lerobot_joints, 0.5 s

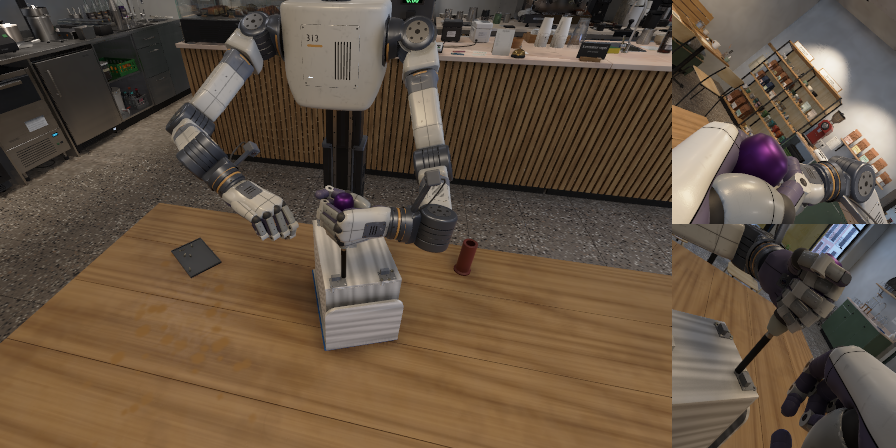R joints 54 22 -51 78 83 -53 -36, 631 11 271, 12 32 -94, 34 88 34, 4, tips 18 33 106, 18 61 108, 6 43 74, -10 40 66, -21 39 60. L joints 37 15 -10 65 113 -75 8, 607 82 367, -44 -89 9, -90 43 -9, 0, tips 37 -65 102, 20 -35 72, 6 -34 71, -9 -32 64, -21 -31 61. Torso joints 798. Base. Camera 1103 223 712, -77 -16 -62, -21 98 0
{"right_j1.pos": 54.1, "right_j2.pos": 22.4, "right_j3.pos": -51.5, "right_j4.pos": 78.3, "right_j5.pos": 83.0, "right_j6.pos": -53.0, "right_j7.pos": -36.2, "right_grip.pos": 4, "right_thumb_x.pos": 17.6, "right_thumb_y.pos": 33.2, "right_thumb_z.pos": 106.1, "right_index_x.pos": 18.3, "right_index_y.pos": 60.8, "right_index_z.pos": 108.1, "right_middle_x.pos": 6.5, "right_middle_y.pos": 43.3, "right_middle_z.pos": 73.9, "right_ring_x.pos": -10.3, "right_ring_y.pos": 39.9, "right_ring_z.pos": 65.9, "right_little_x.pos": -21.5, "right_little_y.pos": 38.8, "right_little_z.pos": 59.5, "left_j1.pos": 36.7, "left_j2.pos": 15.0, "left_j3.pos": -10.4, "left_j4.pos": 65.5, "left_j5.pos": 113.4, "left_j6.pos": -75.0, "left_j7.pos": 7.6, "left_grip.pos": 0, "left_thumb_x.pos": 37.0, "left_thumb_y.pos": -65.2, "left_thumb_z.pos": 101.6, "left_index_x.pos": 19.8, "left_index_y.pos": -34.9, "left_index_z.pos": 72.0, "left_middle_x.pos": 5.5, "left_middle_y.pos": -34.0, "left_middle_z.pos": 70.7, "left_ring_x.pos": -9.0, "left_ring_y.pos": -31.6, "left_ring_z.pos": 63.8, "left_little_x.pos": -21.3, "left_little_y.pos": -30.8, "left_little_z.pos": 60.9, "t1.pos": 798.3, "forward.pos": 0.0, "left.pos": 0.0, "turn_left.pos": 0.0}

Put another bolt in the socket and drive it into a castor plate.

{"right_j1.pos": 54.2, "right_j2.pos": 22.2, "right_j3.pos": -51.5, "right_j4.pos": 77.8, "right_j5.pos": 83.1, "right_j6.pos": -53.0, "right_j7.pos": -36.4, "right_grip.pos": 4, "right_thumb_x.pos": 17.8, "right_thumb_y.pos": 33.9, "right_thumb_z.pos": 106.2, "right_index_x.pos": 18.3, "right_index_y.pos": 60.7, "right_index_z.pos": 108.0, "right_middle_x.pos": 6.5, "right_middle_y.pos": 43.2, "right_middle_z.pos": 73.8, "right_ring_x.pos": -10.4, "right_ring_y.pos": 40.1, "right_ring_z.pos": 65.5, "right_little_x.pos": -21.1, "right_little_y.pos": 39.3, "right_little_z.pos": 59.1, "left_j1.pos": 36.7, "left_j2.pos": 14.7, "left_j3.pos": -10.3, "left_j4.pos": 64.0, "left_j5.pos": 113.7, "left_j6.pos": -75.6, "left_j7.pos": 6.7, "left_grip.pos": 0, "left_thumb_x.pos": 34.2, "left_thumb_y.pos": -70.8, "left_thumb_z.pos": 98.6, "left_index_x.pos": 20.8, "left_index_y.pos": -42.8, "left_index_z.pos": 53.0, "left_middle_x.pos": 7.4, "left_middle_y.pos": -44.8, "left_middle_z.pos": 56.2, "left_ring_x.pos": -10.5, "left_ring_y.pos": -41.7, "left_ring_z.pos": 55.0, "left_little_x.pos": -21.7, "left_little_y.pos": -41.6, "left_little_z.pos": 48.7, "t1.pos": 797.9, "forward.pos": 0.0, "left.pos": 0.0, "turn_left.pos": 0.0}
